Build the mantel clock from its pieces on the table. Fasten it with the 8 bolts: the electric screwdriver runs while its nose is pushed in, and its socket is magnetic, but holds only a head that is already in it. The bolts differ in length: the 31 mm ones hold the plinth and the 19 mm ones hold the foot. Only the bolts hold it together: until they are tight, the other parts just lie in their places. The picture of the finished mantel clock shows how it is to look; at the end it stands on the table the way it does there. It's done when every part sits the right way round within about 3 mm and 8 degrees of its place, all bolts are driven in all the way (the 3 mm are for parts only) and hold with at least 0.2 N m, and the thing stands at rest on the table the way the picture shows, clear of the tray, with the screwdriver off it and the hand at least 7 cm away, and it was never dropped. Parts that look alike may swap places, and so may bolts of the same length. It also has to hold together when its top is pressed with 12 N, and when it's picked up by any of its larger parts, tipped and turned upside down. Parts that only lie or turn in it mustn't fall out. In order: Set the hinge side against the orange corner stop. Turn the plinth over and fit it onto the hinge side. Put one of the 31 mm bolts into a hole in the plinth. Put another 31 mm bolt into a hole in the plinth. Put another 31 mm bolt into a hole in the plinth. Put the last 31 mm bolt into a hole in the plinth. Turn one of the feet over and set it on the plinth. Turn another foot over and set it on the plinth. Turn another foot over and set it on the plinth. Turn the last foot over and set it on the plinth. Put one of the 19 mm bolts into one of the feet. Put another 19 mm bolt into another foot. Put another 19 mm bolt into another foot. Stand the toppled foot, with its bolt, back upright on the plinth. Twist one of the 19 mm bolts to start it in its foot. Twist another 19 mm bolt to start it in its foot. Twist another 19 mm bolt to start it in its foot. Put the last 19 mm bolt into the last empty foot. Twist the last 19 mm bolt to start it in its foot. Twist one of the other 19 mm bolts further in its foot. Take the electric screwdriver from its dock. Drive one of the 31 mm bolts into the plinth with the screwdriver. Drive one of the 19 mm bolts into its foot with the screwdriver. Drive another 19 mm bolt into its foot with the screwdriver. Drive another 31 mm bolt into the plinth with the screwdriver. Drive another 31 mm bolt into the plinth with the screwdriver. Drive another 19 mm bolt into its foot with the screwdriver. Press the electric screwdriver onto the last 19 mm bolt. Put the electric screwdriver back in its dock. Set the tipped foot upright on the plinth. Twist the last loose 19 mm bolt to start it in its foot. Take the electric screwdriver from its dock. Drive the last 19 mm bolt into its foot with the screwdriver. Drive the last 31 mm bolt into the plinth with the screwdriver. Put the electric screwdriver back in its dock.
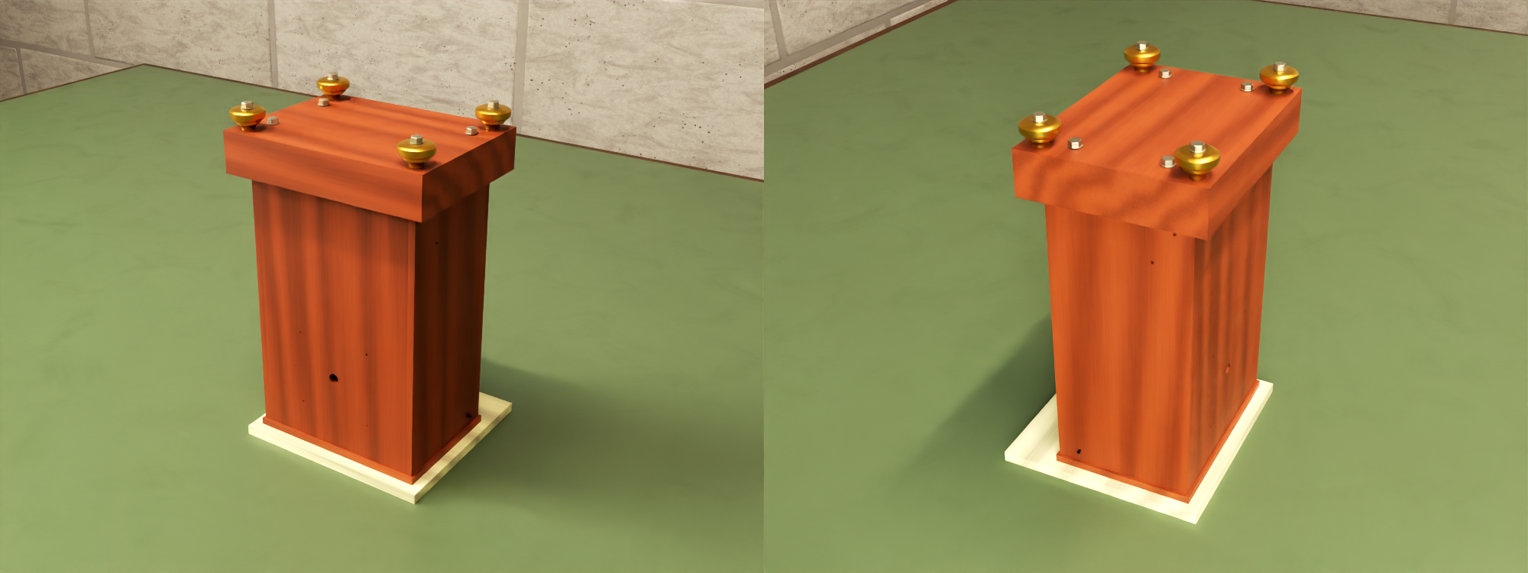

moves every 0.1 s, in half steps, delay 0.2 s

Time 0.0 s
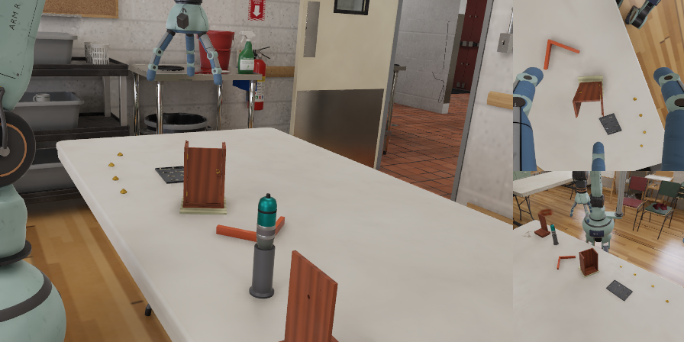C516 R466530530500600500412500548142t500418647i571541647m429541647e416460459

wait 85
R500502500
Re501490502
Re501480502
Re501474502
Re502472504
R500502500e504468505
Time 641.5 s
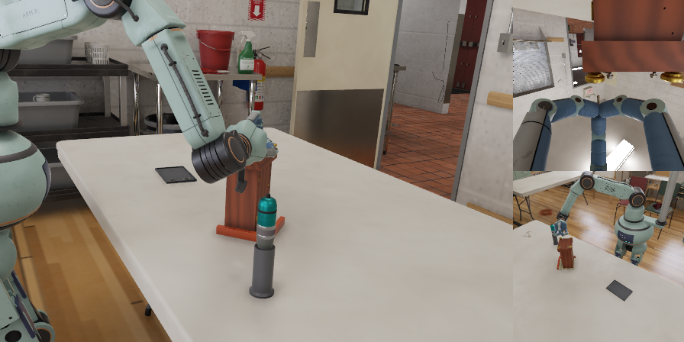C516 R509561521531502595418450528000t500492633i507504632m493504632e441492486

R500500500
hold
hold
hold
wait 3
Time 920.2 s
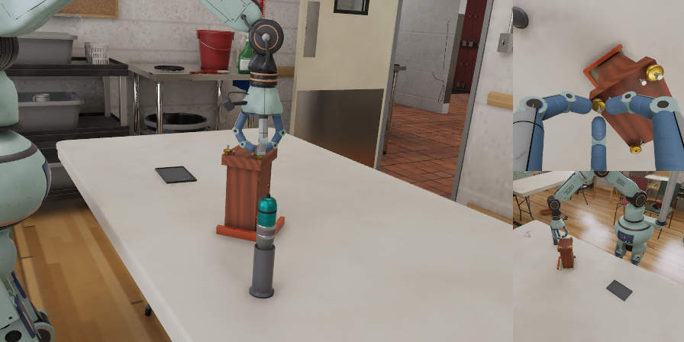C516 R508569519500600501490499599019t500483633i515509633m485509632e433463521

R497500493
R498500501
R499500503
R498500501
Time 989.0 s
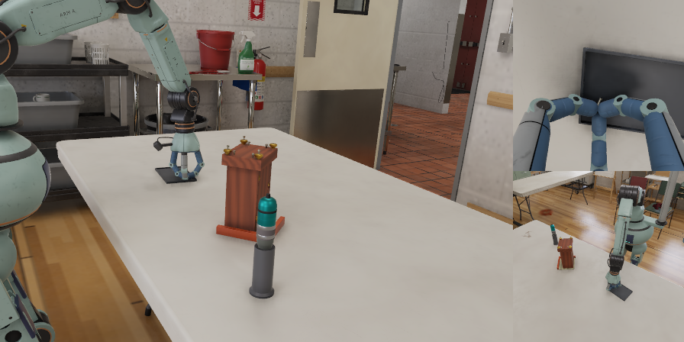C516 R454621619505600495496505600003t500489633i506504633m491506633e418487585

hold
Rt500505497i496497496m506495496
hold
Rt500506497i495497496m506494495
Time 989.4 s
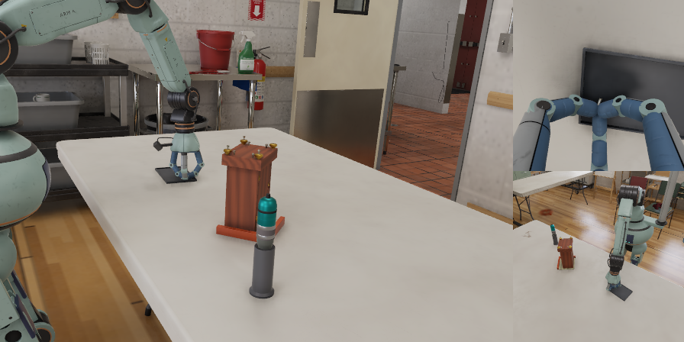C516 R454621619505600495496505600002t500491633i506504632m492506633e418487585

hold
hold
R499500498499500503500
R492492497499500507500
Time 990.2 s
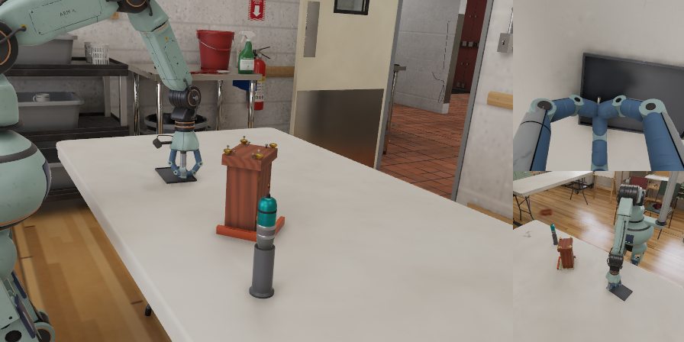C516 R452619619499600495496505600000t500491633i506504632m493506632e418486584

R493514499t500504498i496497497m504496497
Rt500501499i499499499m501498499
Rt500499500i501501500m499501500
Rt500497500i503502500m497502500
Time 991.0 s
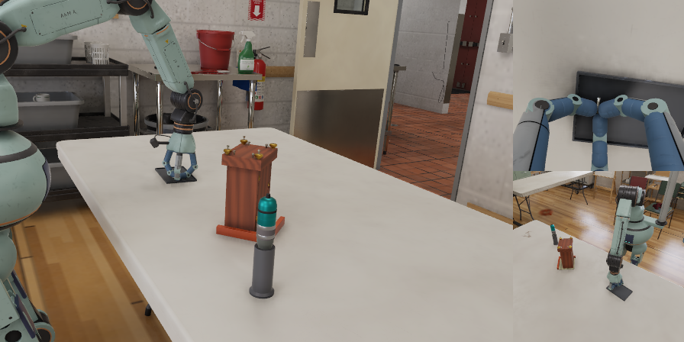C516 R448621618492599494495505600006t500488633i508505632m491507632e419488584

R503500501m498501501
hold
R502498499
Rm498500501
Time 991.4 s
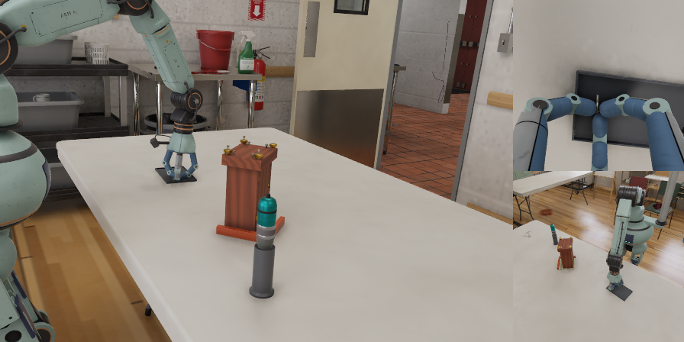C516 R448621618492599494495505600007t500488633i509506632m491508632e419488584

Ri501500500m500499501
hold
Rm501499500
Rm500499500
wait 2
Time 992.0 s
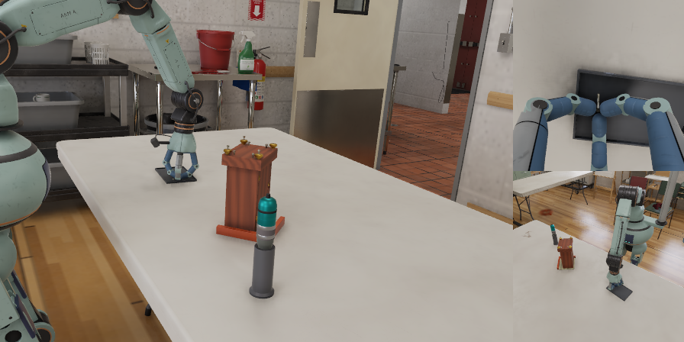C516 R449620618492599494495505600007t500488633i510506632m490506632e419488584

hold
hold
R500502500
hold
R500504500
hold
R498502501
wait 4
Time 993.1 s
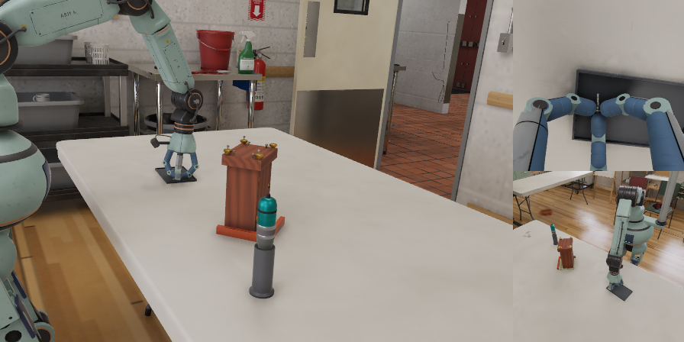C516 R448621618492600494495505600007t500488633i510506632m490506632e419488584

hold
Rt500505500i496498501m503498501
hold
Rt500505500i496498500m503498501
Rt500500499i499499499m501500500
R500502500t500502497i496498496m503498497
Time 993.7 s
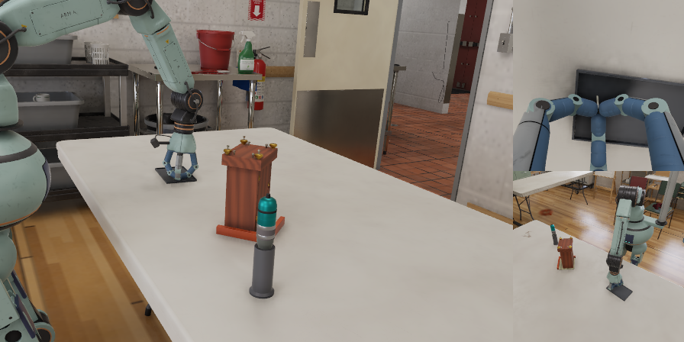C516 R448620618492600495495505600002t500491633i507504633m492505632e419488584

Rt500504497i494496495m506497495
R500500500t500504497i494497496
Rt500502499i496498498m504498498
Rt500503498i496498497m504498497
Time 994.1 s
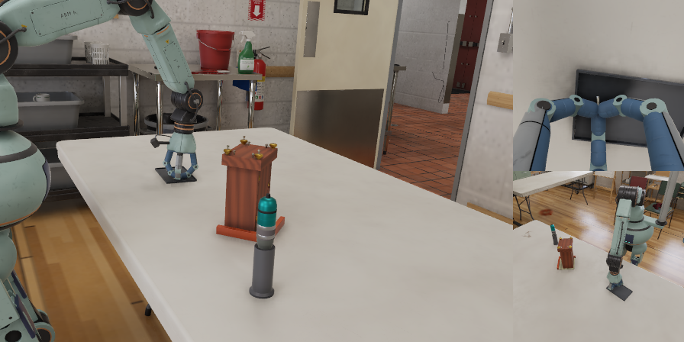C516 R448621618492599494495505600001t500492632i507504632m492504632e419488584

R500502500i495497496m505497496
Rt500504497i494497495m506497495
Ri494497496
hold
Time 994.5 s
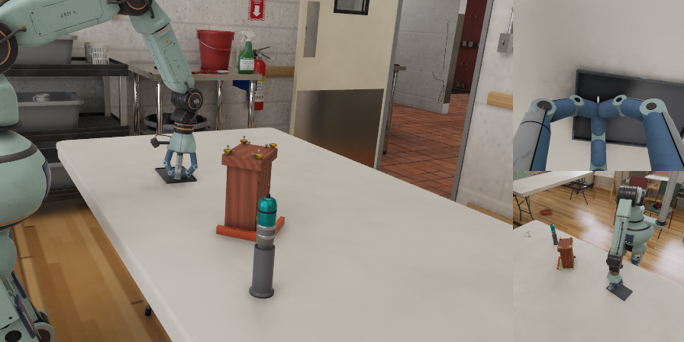C516 R448621618492599494495505600000t500492632i507504632m493504632e419488584

hold
hold
Rt500504498
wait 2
R500500500
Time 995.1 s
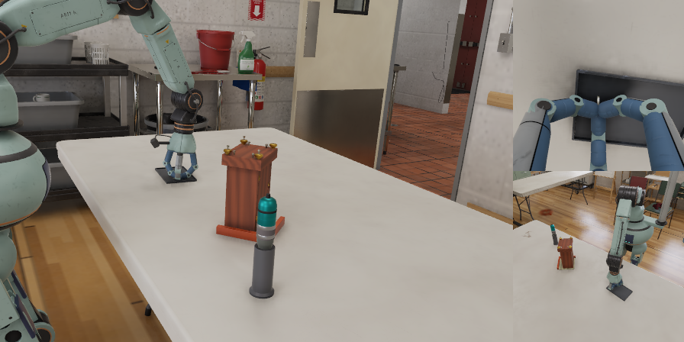C516 R448621618492599494495505600000t500492632i507504632m493504632e419488584

R500498500
R500492500
R500484500
R500482500
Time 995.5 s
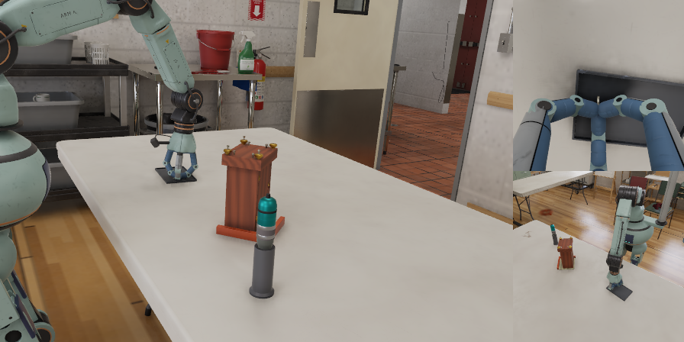C516 R448620618492599494495505600000t500492632i507504632m493504631e419487584

R498482501
R498486501i494497495
R500494500
hold
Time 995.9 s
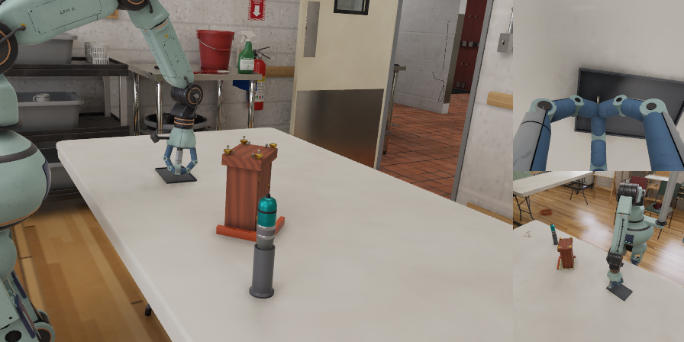C516 R448616618492600495495505600000t500492632i507504632m493504631e418484583

hold
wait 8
R500494500
R500476500
R502466499
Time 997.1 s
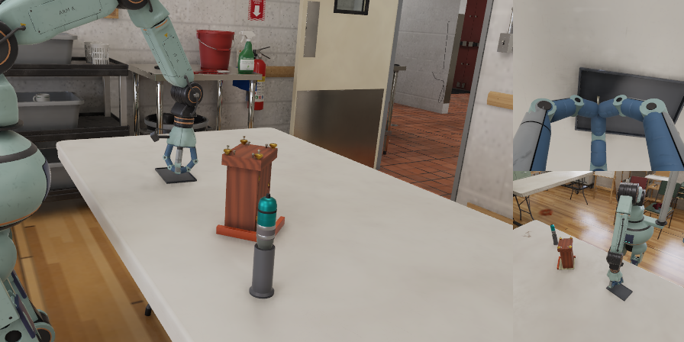C516 R448615618492599494495505600000t500492632i507504632m493504631e418484583

R502478499
R499494498
hold
hold
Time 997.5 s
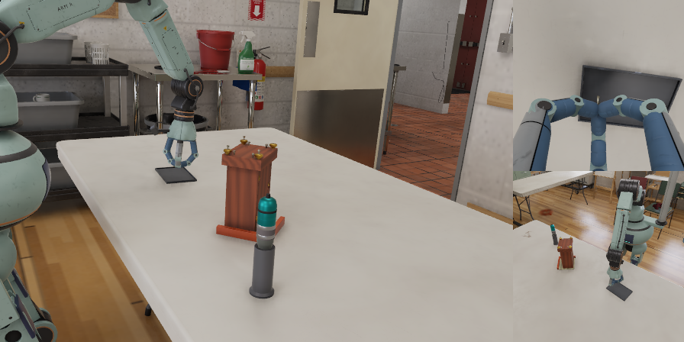C516 R448611618492599494495505600000t500492632i507504632m493504631e417481582

hold
B502502500
B510507500
B521514500
B531521500
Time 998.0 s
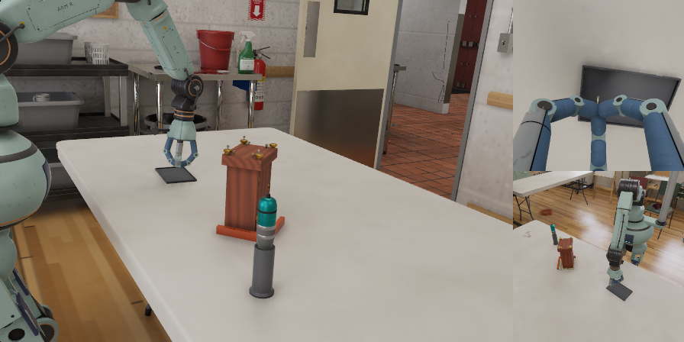C516 R449610619492600495495505600000t500492632i507504632m493504631e418481583

B539527499
B543530499
B544531500
B543530500
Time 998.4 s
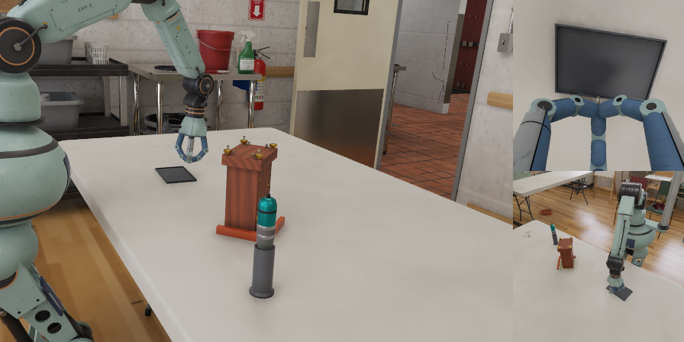C516 R458611638492600495495505600000t500492632i507504632m493504631e426480601

R500500500 B537526500
B529520499
B520513499
B508505500
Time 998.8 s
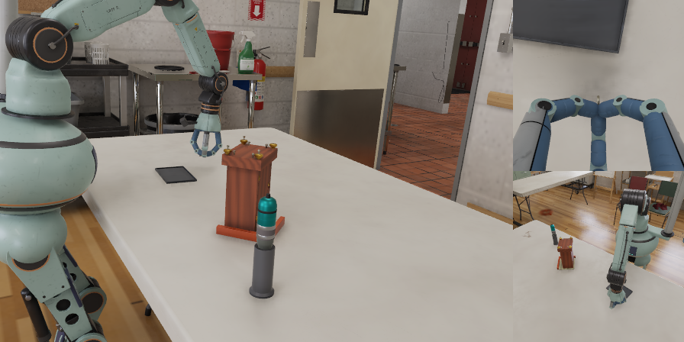C516 R466611657491599494495506600000t500492632i507504632m493504631e435481620

hold
hold
hold
Rm505497496
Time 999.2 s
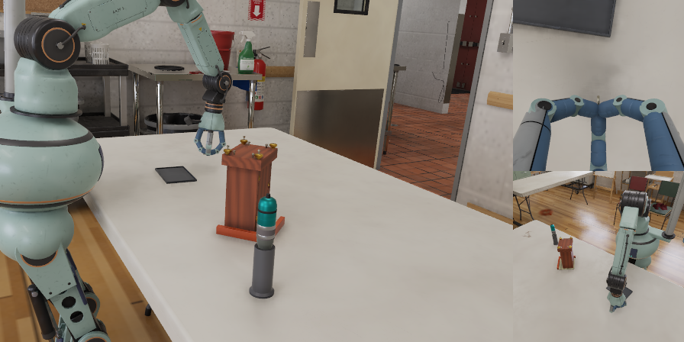C516 R467611658492599494495505600000t500492632i507504632m493504631e436481622

hold
hold
hold
hold
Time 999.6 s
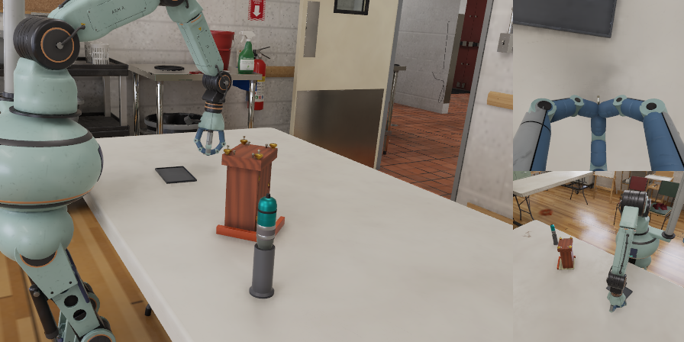C516 R467611658492599494495505600000t500492632i507504632m493504631e436481622

hold
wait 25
R503496492497504499500
R507492482494508501500
R513488470489512500500
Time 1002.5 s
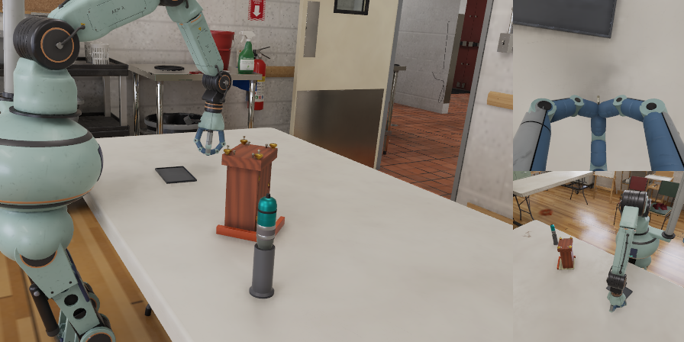C516 R467611658492599494496505600000t500492632i507504632m493504631e436480622

R519484459486518497500
R524478448483522496500
R526472439479526496500
R527470436476528495500
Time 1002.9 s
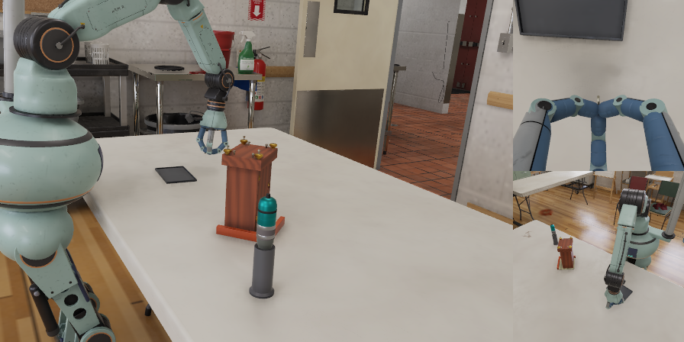C516 R471608650492599487507514599000t500492632i507504632m493504631e438478619

R529468435475526493500
R528472438475526491500
R529474440474526490500i493497494
R527476442475526487500
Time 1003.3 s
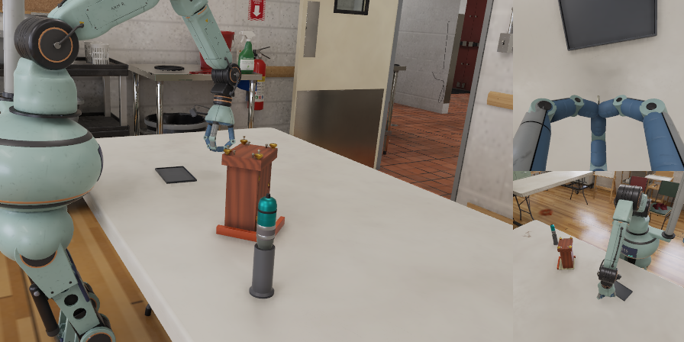C516 R477601636492596472528530591000t500492632i507504632m493504631e440476615

R527474441474526485500m505497497
R525474441475524487500i493497495
R526474443476524484500
R526474443475522482500
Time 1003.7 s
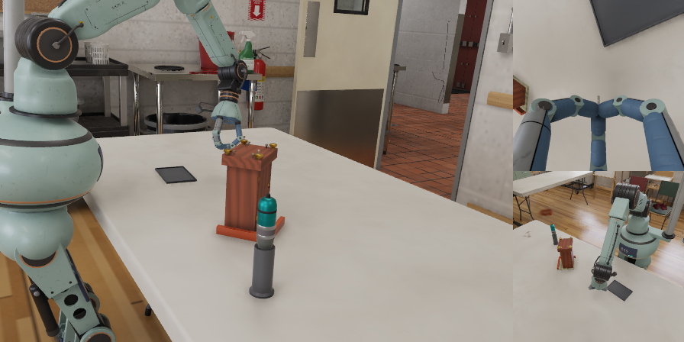C516 R483595622493589456548542577000t500492632i507504632m492504631e442475612

R526474443475522482500
R525476446475522482500
R524478450475522482500
R524478450476520480500
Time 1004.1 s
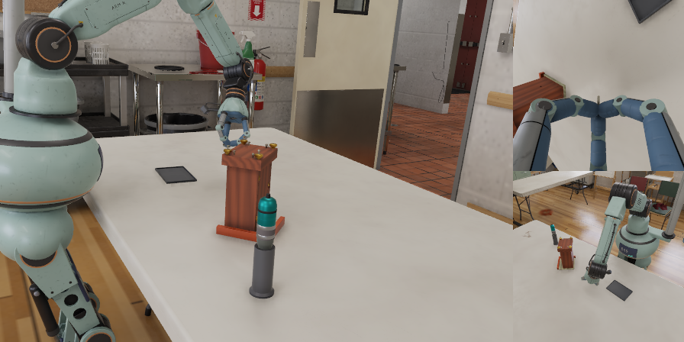C516 R488589609495581441566547559000t500492632i506504632m492504632e444476609

R524478450476520480500
R524478448476520480500m506497496
R524480448475518478500
R522480449475516478500
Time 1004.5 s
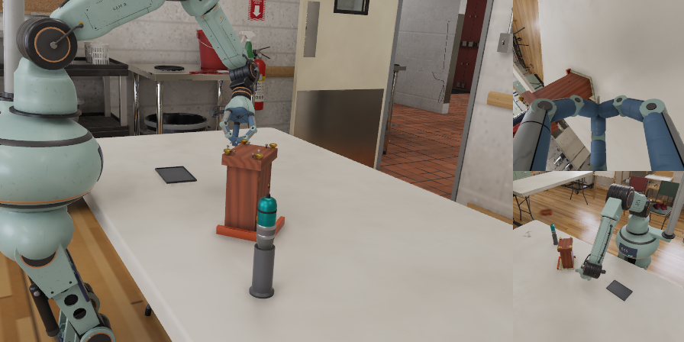C516 R494583598495570429581545538000t500492632i506504632m492504632e447478607

R522478449477518477500
R522480449476518475500
R522482451476516475500
R521482454476514475500
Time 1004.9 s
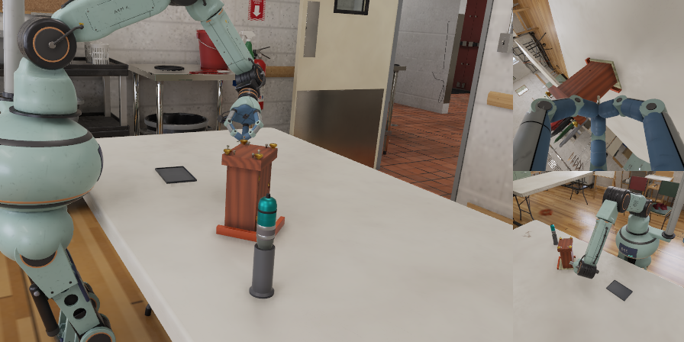C516 R499578586495557418592535519000t500492632i506504632m492504632e450481605

R523480453476514475500
R523480453478514475500
R522482451478514475500
R521482452477512473500
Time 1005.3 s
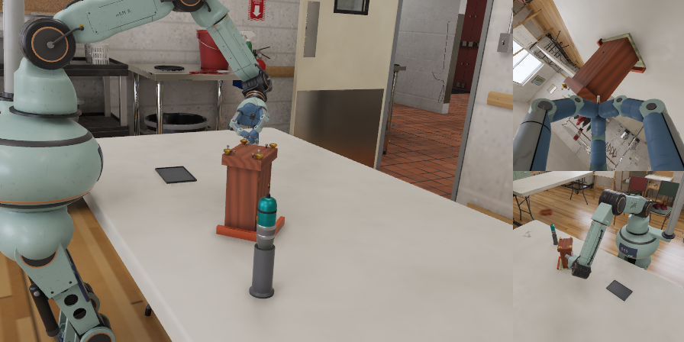C516 R504574575494543410598519503000t500492632i506504632m492504632e454486602

R521482452477512473500
R521482452477512473500
R520482450477512473500m506498496
R521482452477510473500
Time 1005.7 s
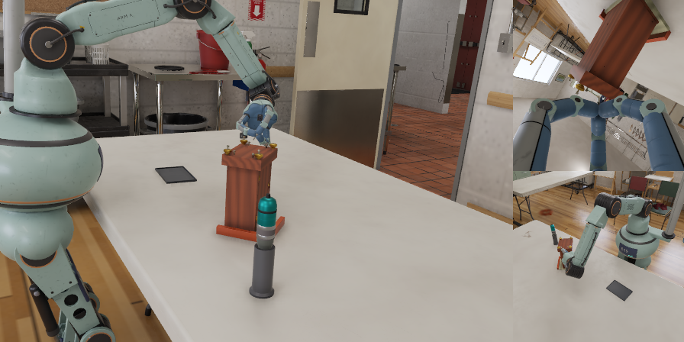C516 R508569564492529405600498491000t500492632i506504632m492504632e458490598

R520480455479510472500
R520480456478510470500
R519482459478508470500i494496494
R518486462480508474500
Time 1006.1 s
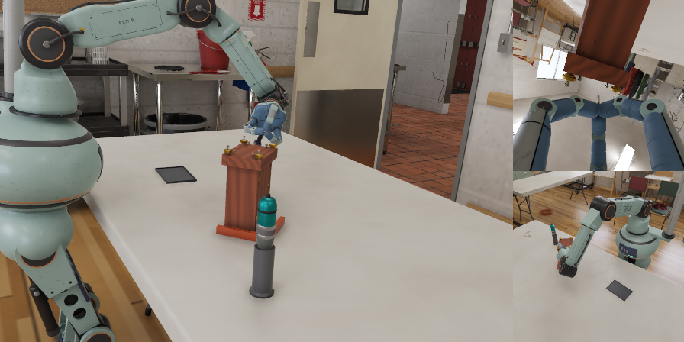C516 R512564553488515402596475484000t500492632i506504632m493504631e462496592

R517488464483506477500
R512496473488504481500
R508506483490502487500i494496495
R503508492
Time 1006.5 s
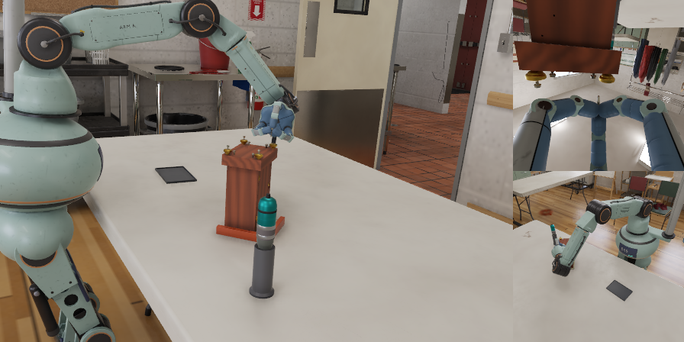C516 R516561545484504401588455484000t500492632i507504632m493504631e464501588

R501504497
R500500500500500500500
hold
hold
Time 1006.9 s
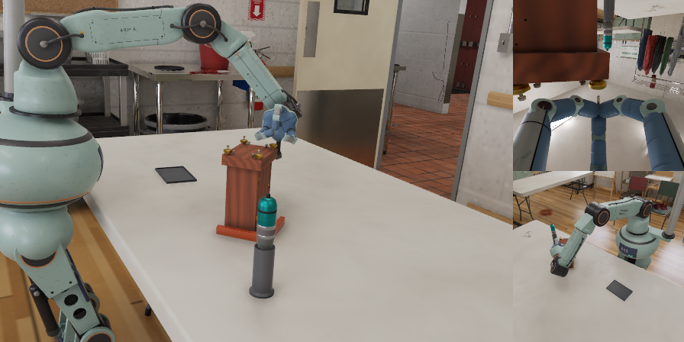C516 R517562544484501401586450485000t500492632i507504632m493504631e465503587

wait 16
Rt500503497i495497496m504497497
R499502503t500502498i496497497m503498498
R499504503i497498497
Rt500502499i497498498m502499499
Rt500501499i498499498
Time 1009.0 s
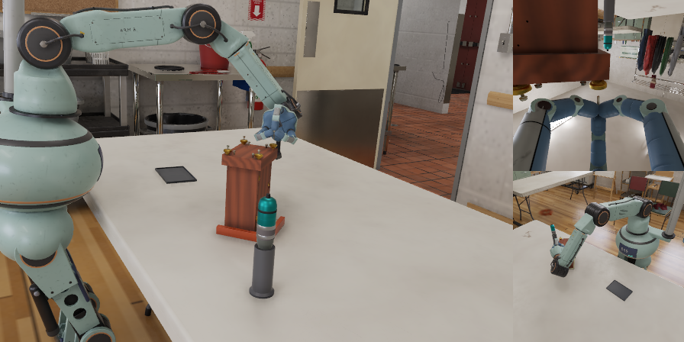C516 R517563544484501401586451485000t500492632i507504632m493504631e465504588

Rm501499499
hold
hold
Ri498499499m501500500
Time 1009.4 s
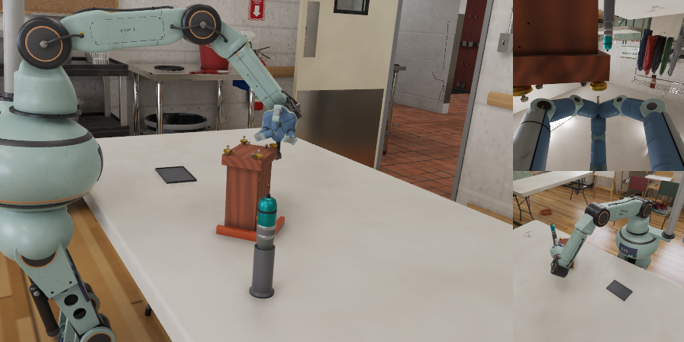C516 R517563544484501401586451485001t500491632i507504632m493504631e465504588

hold
hold
hold
hold
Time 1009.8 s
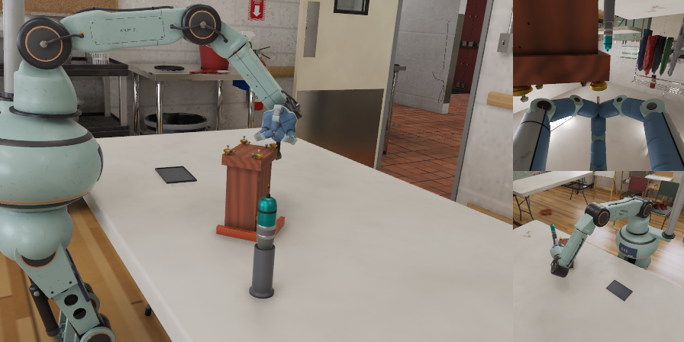C516 R517563544484501401586451485001t500491632i507504632m492504632e465504588

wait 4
Rm501499499
hold
hold
Rt500501500
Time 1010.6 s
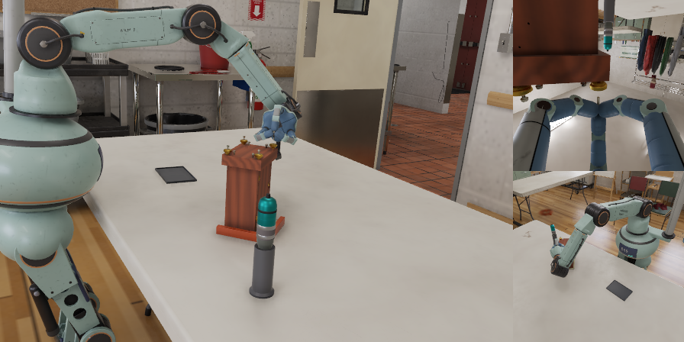C516 R517563544484501401586451485001t500491632i507504632m492504631e465504588

hold
hold
hold
hold
